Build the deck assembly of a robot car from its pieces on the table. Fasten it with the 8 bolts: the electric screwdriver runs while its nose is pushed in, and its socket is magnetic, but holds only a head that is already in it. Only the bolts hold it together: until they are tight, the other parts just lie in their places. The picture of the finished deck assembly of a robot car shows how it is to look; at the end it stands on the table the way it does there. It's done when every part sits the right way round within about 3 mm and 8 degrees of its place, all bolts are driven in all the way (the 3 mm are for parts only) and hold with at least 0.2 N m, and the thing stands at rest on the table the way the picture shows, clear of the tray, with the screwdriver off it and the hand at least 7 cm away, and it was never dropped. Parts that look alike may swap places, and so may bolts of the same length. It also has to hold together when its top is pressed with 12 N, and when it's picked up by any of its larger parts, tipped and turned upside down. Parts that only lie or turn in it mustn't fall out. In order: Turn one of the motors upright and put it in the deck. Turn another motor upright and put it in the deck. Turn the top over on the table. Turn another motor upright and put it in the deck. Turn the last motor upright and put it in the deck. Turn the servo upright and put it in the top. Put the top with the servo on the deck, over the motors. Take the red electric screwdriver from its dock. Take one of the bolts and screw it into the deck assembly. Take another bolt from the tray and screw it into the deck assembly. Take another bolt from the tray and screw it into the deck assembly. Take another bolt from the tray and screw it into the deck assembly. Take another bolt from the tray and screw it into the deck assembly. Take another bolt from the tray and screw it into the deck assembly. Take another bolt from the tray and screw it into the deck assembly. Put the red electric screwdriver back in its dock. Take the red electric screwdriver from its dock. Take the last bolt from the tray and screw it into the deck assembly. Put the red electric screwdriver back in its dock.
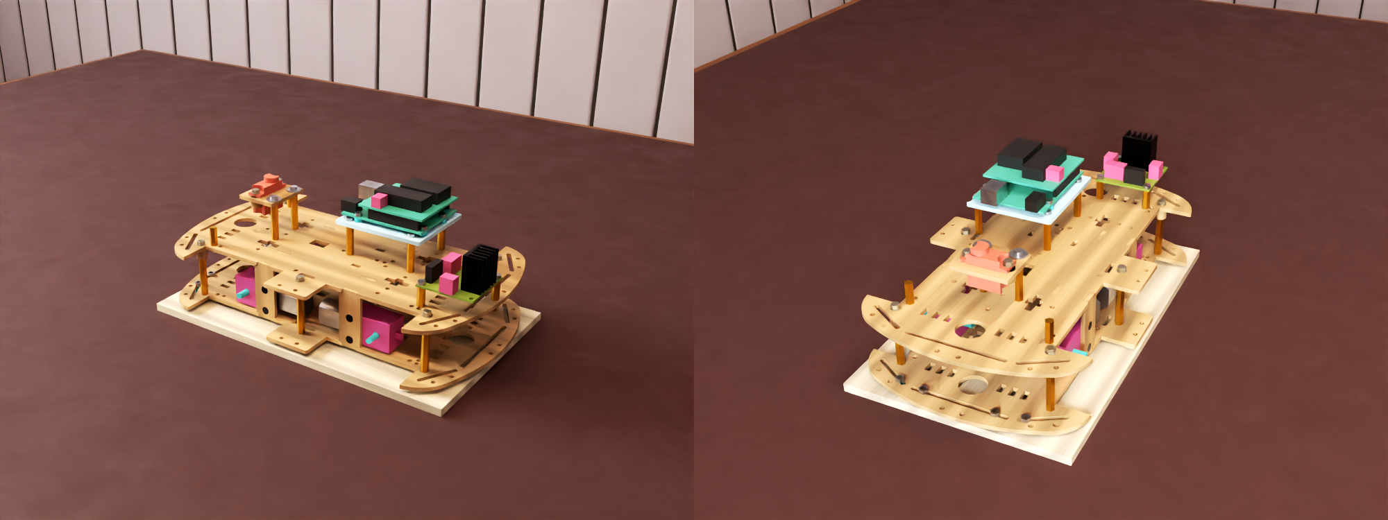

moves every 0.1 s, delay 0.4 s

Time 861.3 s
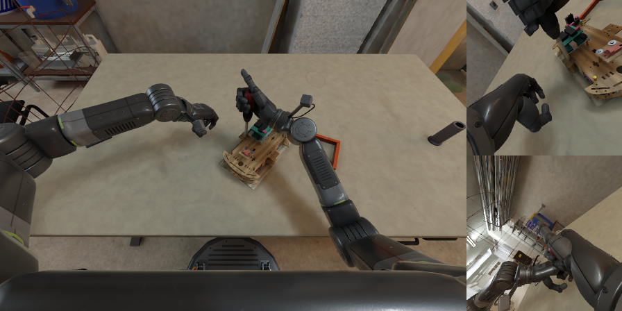C558 R497587355401491490491492599000t567594579i522535574m505529564r489529565l470556580e576622267 L476628357500600499436499423004t518467606i518439607m506457574r490460566l478461559e395572297 E500555

R500499497
R501499498
R502499499
R502499499
R502499500
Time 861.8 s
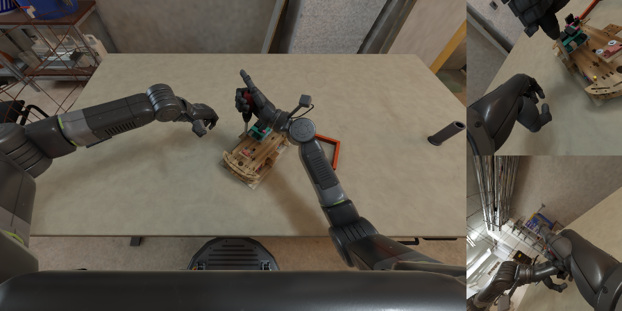C558 R496588355401491490491492599000t567594579i522535574m505529564r489529564l470556580e576622268 L476628357500600499436499423004t518467606i518439607m506457574r490460566l478461559e395572297 E500555

R502499500
hold
R500499500
hold
R500499499
